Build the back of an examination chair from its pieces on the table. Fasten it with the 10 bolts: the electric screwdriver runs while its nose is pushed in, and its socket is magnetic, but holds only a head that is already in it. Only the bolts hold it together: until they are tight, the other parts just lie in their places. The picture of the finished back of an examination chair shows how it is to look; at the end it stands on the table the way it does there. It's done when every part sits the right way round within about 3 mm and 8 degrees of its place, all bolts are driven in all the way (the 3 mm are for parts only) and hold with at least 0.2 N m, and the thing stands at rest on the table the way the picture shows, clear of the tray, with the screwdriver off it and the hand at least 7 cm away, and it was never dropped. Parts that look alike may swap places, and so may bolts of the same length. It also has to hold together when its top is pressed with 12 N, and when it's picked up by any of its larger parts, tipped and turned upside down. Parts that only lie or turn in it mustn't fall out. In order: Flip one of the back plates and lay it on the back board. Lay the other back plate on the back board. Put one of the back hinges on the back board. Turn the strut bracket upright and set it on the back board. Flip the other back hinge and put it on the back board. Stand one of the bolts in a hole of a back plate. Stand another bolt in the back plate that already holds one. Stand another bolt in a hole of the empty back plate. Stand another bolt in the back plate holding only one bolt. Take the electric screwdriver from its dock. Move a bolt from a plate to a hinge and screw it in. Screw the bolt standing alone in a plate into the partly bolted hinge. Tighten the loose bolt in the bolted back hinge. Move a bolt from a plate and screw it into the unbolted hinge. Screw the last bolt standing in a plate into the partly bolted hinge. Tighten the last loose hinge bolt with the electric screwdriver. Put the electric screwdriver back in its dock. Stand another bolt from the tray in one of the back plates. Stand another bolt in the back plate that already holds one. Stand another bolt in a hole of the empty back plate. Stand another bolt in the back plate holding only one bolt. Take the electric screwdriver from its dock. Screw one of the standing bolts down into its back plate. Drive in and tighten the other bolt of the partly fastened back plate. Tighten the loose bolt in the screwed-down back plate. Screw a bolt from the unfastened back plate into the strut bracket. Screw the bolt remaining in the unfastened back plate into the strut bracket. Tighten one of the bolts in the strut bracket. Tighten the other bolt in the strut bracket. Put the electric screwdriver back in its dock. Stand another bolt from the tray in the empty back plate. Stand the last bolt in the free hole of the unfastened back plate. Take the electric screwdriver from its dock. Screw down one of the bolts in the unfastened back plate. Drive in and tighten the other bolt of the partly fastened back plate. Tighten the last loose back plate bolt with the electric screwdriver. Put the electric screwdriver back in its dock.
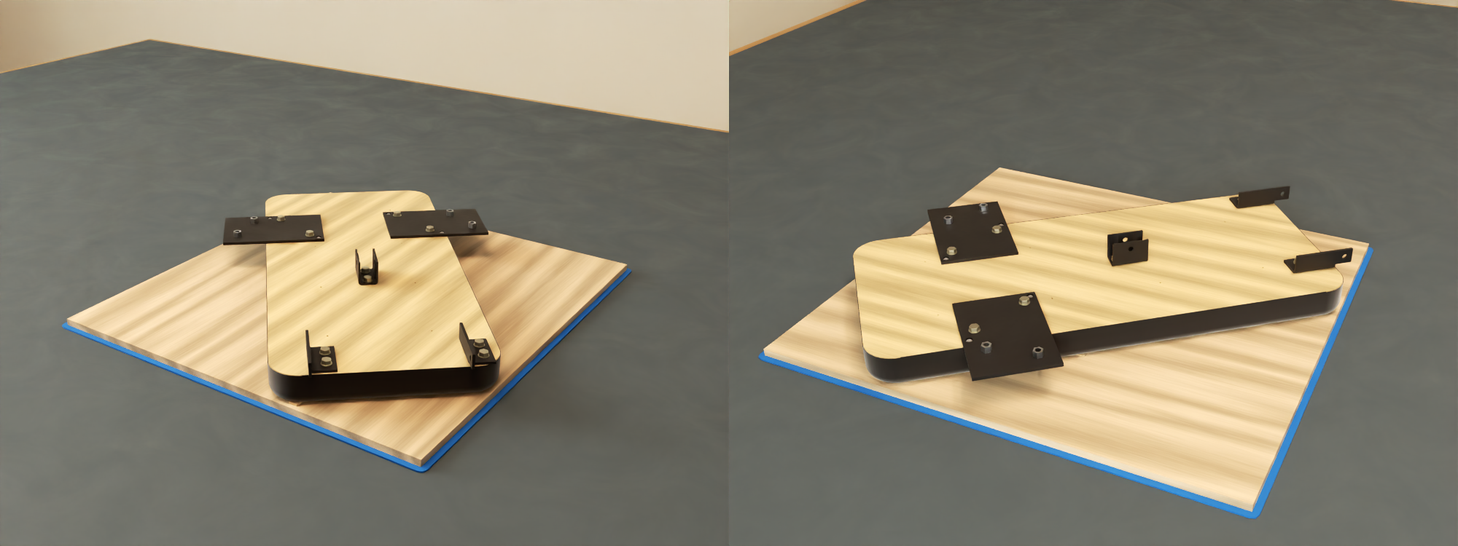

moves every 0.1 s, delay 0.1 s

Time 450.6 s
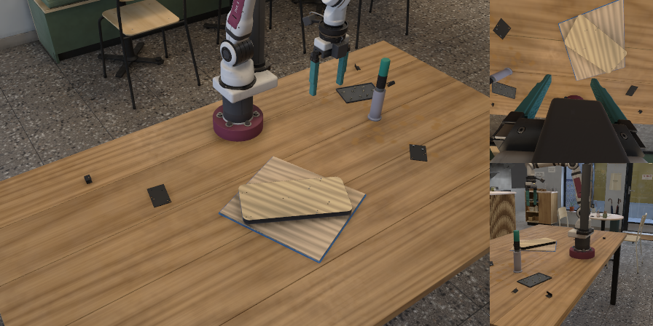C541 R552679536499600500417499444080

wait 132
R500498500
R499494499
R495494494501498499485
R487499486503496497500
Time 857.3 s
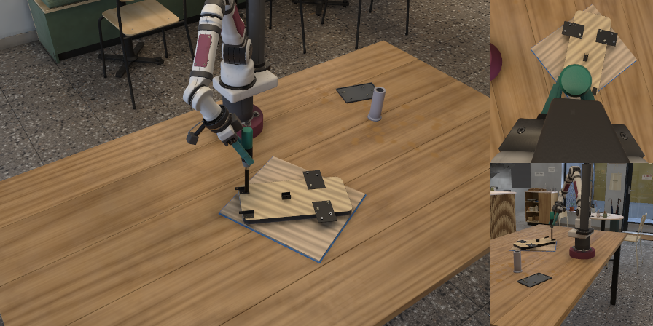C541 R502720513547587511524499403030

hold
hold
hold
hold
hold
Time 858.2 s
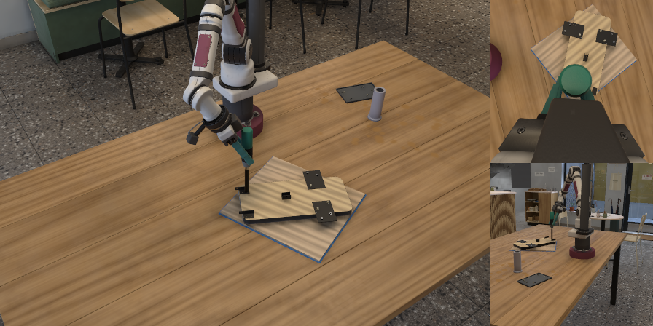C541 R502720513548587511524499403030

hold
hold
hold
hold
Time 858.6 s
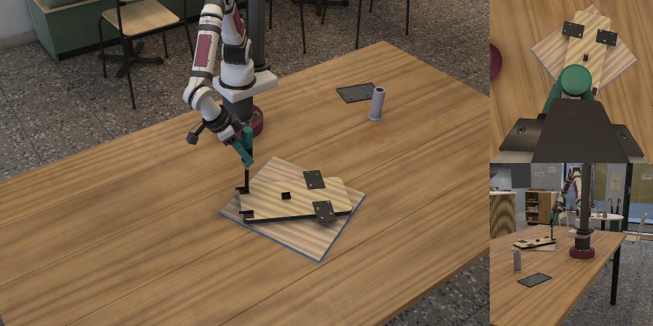C541 R502720513548587511524499403030

hold
hold
hold
hold
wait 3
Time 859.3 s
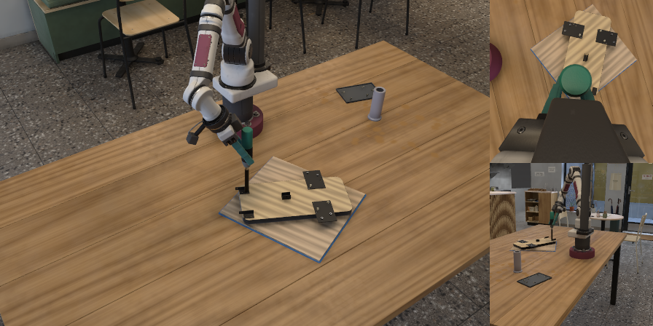C541 R502720513548587511524499403030

hold
hold
hold
hold
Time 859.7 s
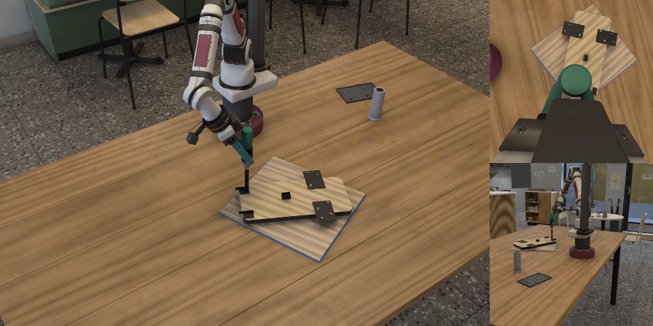C541 R502720513548587511524499403030

hold
hold
hold
hold
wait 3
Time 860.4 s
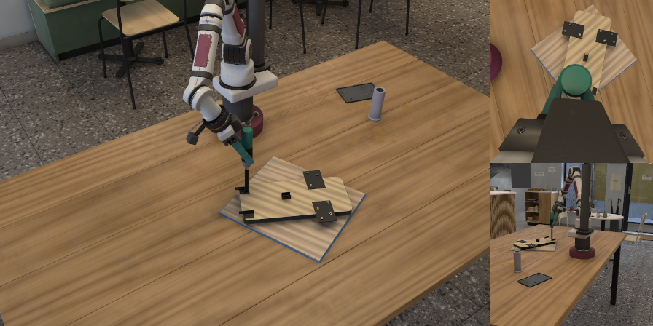C541 R502720513548587511524499403030

hold
hold
hold
hold
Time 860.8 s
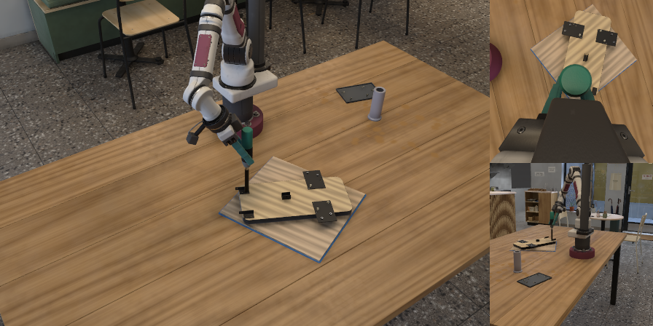C541 R502720513548587511524499403030

hold
hold
hold
hold
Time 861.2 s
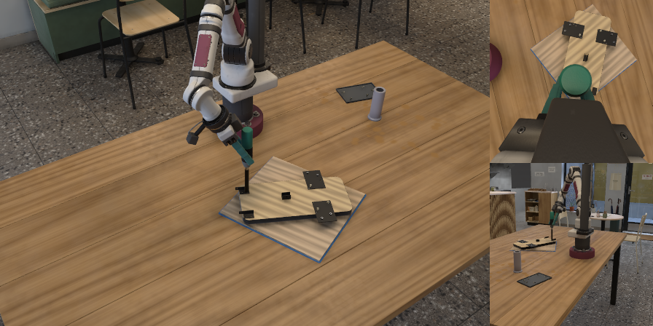C541 R502720513548587511524499403030

hold
hold
hold
hold
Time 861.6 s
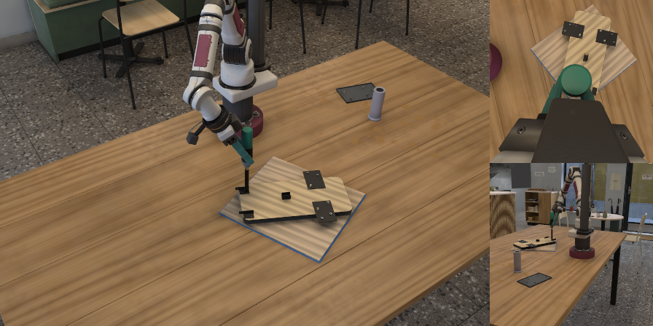C541 R502720513548587511524499403030

hold
R500498500
R500493500
R503488499
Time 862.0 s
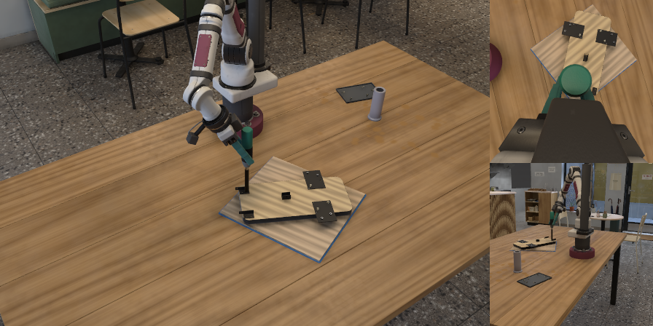C541 R502720513548587511524499403030

R514486498
R526487497
R539489497500500500500
R549491499
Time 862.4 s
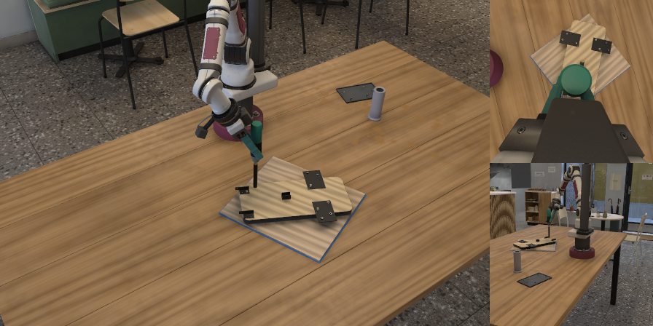C541 R510714512547588511524499403030

R553493502
R553493505
R550493508
R544496511
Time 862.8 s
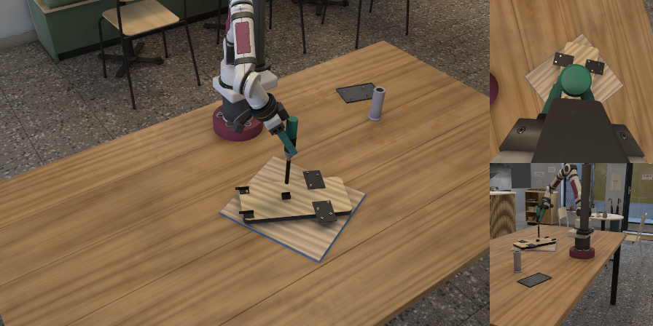C541 R533712513547588511524499403030

R537501512500500498500
R528505510
R515509507
R505509504501501499500
